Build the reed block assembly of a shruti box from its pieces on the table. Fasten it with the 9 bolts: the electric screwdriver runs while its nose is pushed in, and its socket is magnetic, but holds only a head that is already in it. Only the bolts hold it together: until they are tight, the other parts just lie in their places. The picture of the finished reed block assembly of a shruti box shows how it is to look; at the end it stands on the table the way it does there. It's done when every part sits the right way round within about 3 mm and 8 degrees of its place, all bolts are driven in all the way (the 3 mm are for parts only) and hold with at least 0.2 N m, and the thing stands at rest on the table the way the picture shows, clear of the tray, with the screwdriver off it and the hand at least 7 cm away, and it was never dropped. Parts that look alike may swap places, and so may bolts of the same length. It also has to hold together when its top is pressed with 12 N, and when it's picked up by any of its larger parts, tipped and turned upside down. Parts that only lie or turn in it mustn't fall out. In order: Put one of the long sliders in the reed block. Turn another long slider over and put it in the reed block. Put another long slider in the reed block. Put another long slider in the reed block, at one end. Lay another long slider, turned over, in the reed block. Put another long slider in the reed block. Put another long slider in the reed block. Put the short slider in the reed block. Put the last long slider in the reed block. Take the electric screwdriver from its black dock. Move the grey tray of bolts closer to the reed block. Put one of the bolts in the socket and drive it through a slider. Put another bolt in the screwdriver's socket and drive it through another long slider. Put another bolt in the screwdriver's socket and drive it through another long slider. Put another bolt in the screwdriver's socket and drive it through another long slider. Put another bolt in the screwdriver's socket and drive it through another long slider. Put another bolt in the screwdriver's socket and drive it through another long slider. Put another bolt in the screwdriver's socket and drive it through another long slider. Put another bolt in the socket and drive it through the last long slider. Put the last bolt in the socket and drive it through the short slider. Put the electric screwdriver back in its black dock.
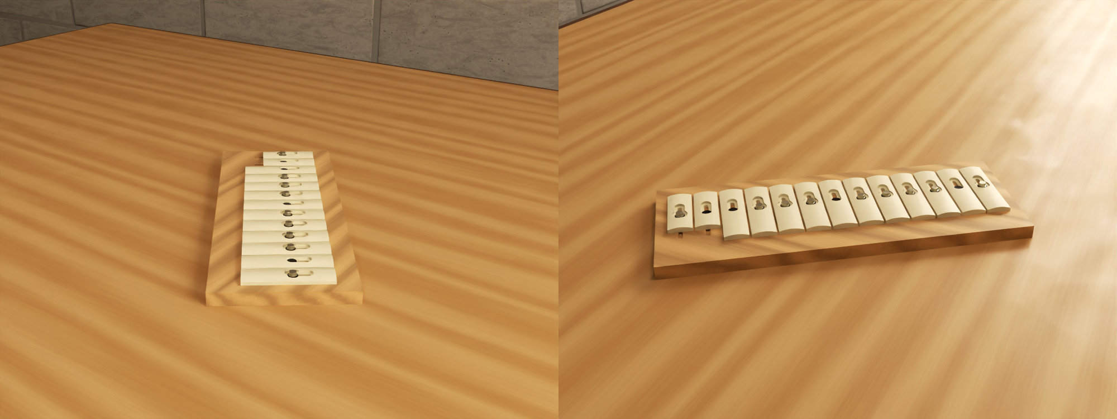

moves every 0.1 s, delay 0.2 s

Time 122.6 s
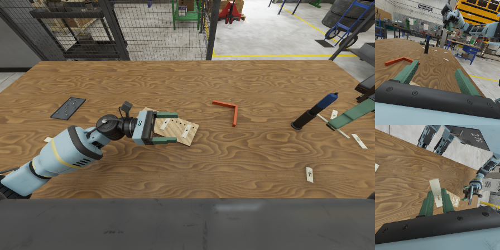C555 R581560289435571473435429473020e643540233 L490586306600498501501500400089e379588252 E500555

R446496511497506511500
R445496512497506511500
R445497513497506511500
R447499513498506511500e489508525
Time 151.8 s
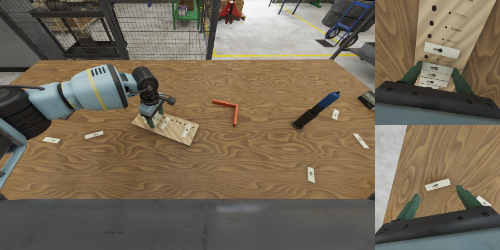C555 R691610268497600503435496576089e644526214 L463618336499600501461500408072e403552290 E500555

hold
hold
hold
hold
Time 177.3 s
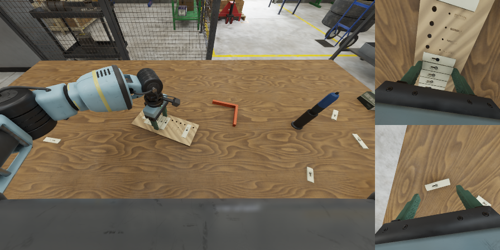C555 R691610268497600503435496576089e644526215 L468618334500600500462500408072e405553290 E500555

L499500500
hold
L500500502
hold
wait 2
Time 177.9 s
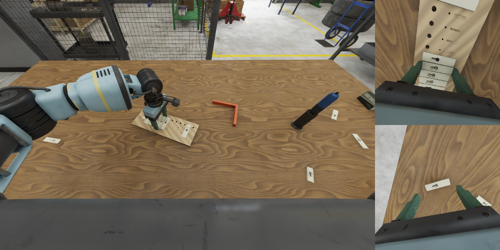C555 R691610268497600503435496576089e644526215 L468618334500600500462500408072e405553290 E500555

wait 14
L499500500500500500514
L499500500500500500510
hold
hold
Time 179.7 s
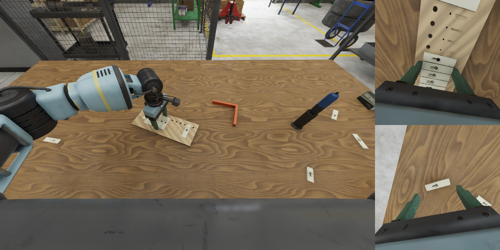C555 R691610268497600503435496576089e644526215 L467618334500600500462500407085e405553290 E500555

hold
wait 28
L499496500
L497485500
L490477499501499500496
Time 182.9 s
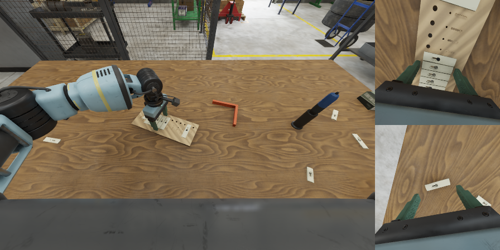C555 R691610268497600503435496576089e644526215 L467618334500600500462500408082e405553290 E500555

L474479495
L460485492500498500495
L455489492499497500500e465490481
L453489492499497500496
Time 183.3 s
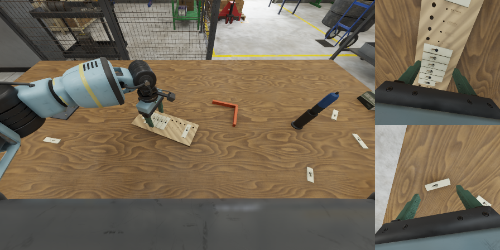C555 R691610268497600503435496576089e644526215 L461610333500600501463501407078e398549288 E500555

L453488492500497500500
L453488491500498500496
L452490490499498500500
L452492490499497500496
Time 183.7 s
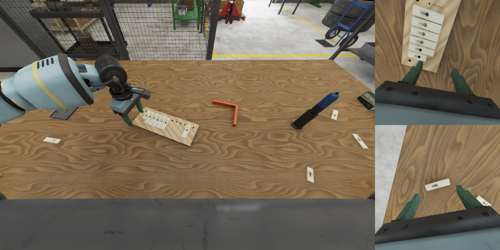C555 R691610268497600503435496576089e644526215 L438605329501600501467501406065e379545275 E500555

L453494492500497500500
L452495492500497501496
L452495491500497501500e480493472
L453497490500498500495
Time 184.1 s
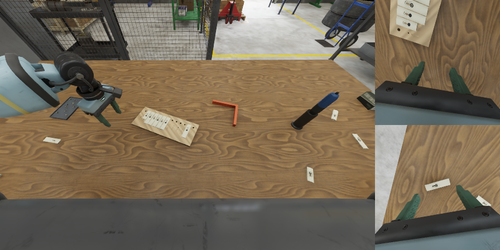C555 R691610268497600503435496576089e644526215 L420601326501600500470501404061e370543266 E500555

L452500489499498500500
L452504489499497500496
L453505490500497500500
L454507490500497500496
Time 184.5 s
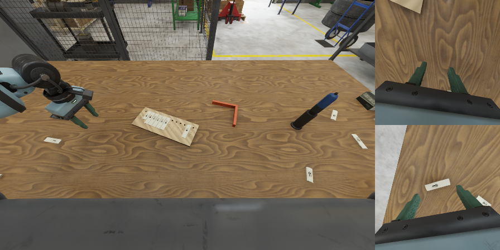C555 R691611269497600503435496576089e644527215 L398601321501600500474500403052e362542253 E500555

L453507490500497500500
L452505490500498500496
L452504489500498500500
L453505490500497501496
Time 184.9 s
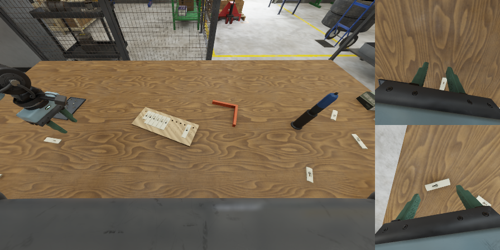C555 R691611268497600503435496576089e644527215 L377604317501600500478500402044e357542242 E500555

L456506491500497501500
L464510493500498500500
L480515496
L493516499
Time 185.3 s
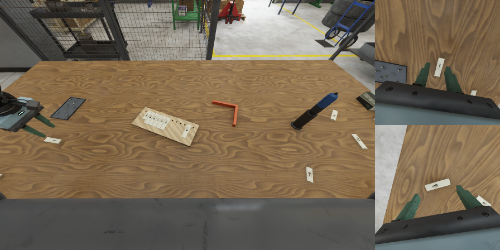C555 R691611268497600503435496576089e644527215 L355606312501600500483500402036e355543235 E500555

hold
L500502501
hold
hold
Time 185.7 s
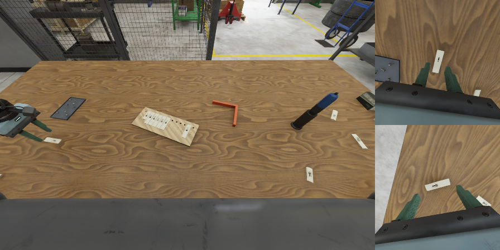C555 R691611268497600503435496576089e644527215 L351611312501600500483500401036e355543236 E500555

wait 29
L500505499500500500503
L499514499
L498519500500499500493
L499518500
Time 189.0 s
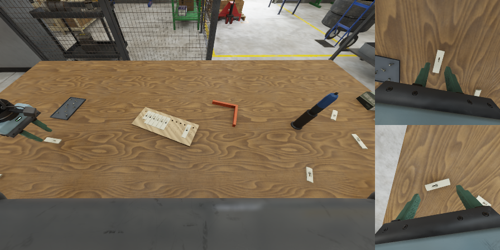C555 R691611268497600503435496576089e644527215 L351612312501600500483500401039e355544236 E500555

L500514500500500501494
L499511500
L499508500500500500500
L500504500
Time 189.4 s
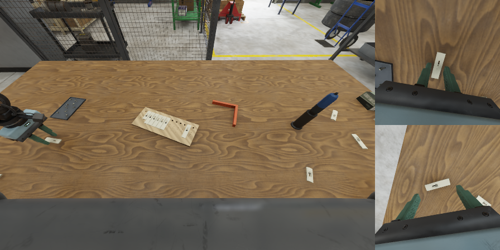C555 R691611268497600503435496576089e644527215 L351620312501600500484500401030e356545237 E500555

hold
L501500500500500500486
L500500500
hold
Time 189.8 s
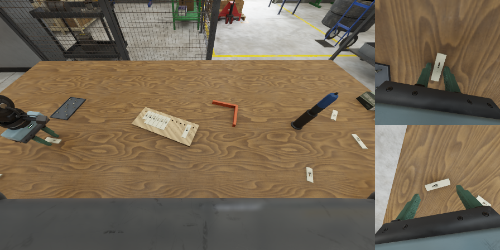C555 R691611268497600503435496576089e644527215 L351622312501600500484500401023e356546237 E500555

hold
L500500500500500500496
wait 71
R499505500500499500503
R497515499500497500500
R497520499500495500493
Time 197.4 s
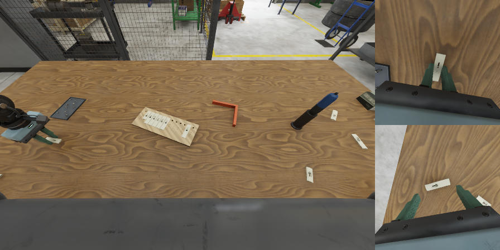C555 R691611268497600503435496576089e644527215 L351622312501600500484500401019e356546237 E500555

R498517500
R498514500500498500495
R499512500
R499509500
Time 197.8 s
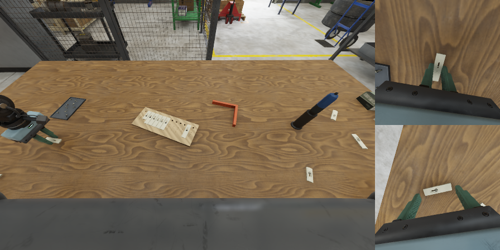C555 R690618268497600503431496573085e645530216 L351622312500600500484500401019e356546237 E500555

hold
R500501500500500500487
hold
hold
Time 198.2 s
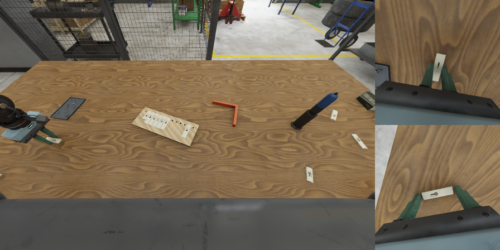C555 R690621268497600503431496572076e645532216 L351622312501600500484500401019e356546237 E500555

hold
R499501500501500500496
hold
hold
hold
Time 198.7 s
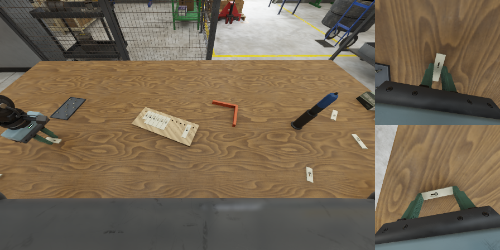C555 R690621268498600503431496572072e645531216 L351622312500600500484500401019e356546237 E500555

hold
R499499500
R499487500
R499472500500500500500
R500459500
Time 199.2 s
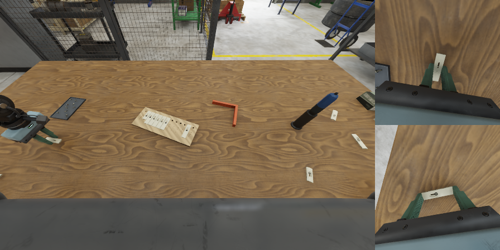C555 R689621268497600503431496572072e645531216 L351622312500600500484500401019e356546237 E500555

R501454500
R502455500
R502458500
R501466500
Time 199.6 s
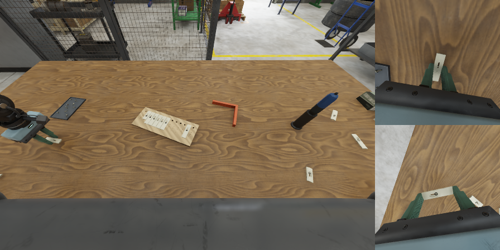C555 R690603268498600503431496572072e643522213 L351622312501600500484500401019e356546237 E500555

R500474500
R500486501
R500496501
hold
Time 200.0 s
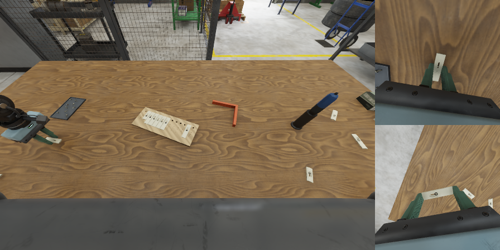C555 R690589268497600503431496572072e642515211 L351622312501600500484500401019e356546237 E500555

hold
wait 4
R499500500
R497502500500498500500
R494505501500495500500
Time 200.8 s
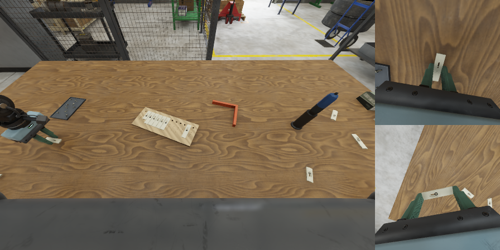C555 R690589268497600503431496572072e642515211 L351622312501600500484500401019e356546237 E500555

R489507502500493500500e500504496
R485509503500490500500 Le500497501
R480512503499486500500e501504493
R475514505500483499500e501507491
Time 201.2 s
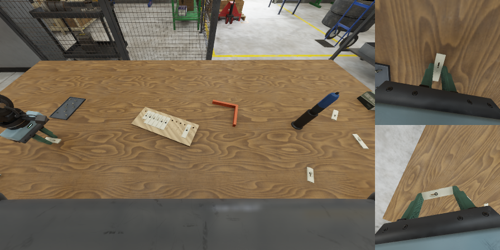C555 R686591269497600503425496566072e642515209 L351621311500600500484500401019e356546237 E500555

R469517507500480500500e501510492
R464515509500476500500e502510493
R459514512500472500500e503513495
R455513514500468500500e503517497
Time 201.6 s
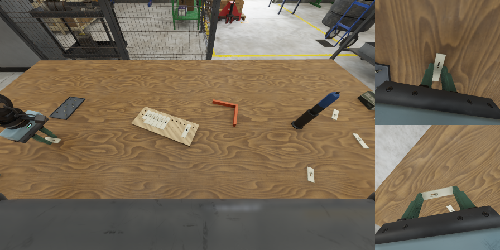C555 R672598272497600502407497537072e642519205 L351621311501600500484500401019e356545237 E500555

R453510514500467499500e503519500 Le500498501
R452506515500466499500e504519502
R454502515500466500500e504519506
R456500514500467500500e503518509
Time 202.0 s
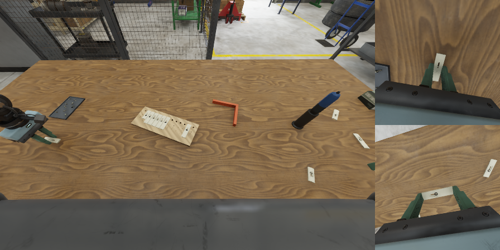C555 R654602277498600501400498494072e643524204 L351621311500600500484500401019e356544237 E500555

R458497513500467500500e503518511
R461493512500469500500
R464492511501471500500e502512514
R467493508500473500500
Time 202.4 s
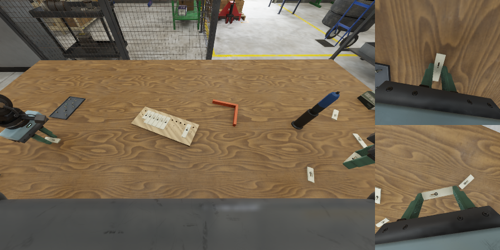C555 R633601285499600500419499441072e645534209 L351621312501600500484500401019e356544238 E500555

R472491508501476500500
R477492506501479500500
R481493504500482500500
R485494503500486500500
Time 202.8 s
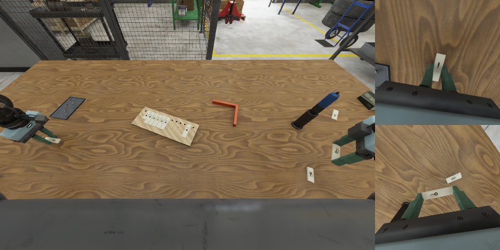C555 R621597288499600500444500417072e645536214 L351621311501600500484500401019e356544237 E500555

R489495502500491500500
R494497502500495500500
hold
R500500500
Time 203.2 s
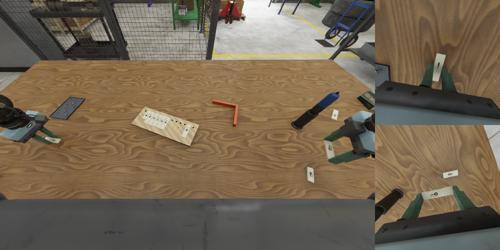C555 R615595289499600500460500408072e645537217 L351621311500600500484500401019e356544237 E500555

hold
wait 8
R491499502 L500493500
R475498507 L499482500
R462497511 L499472499
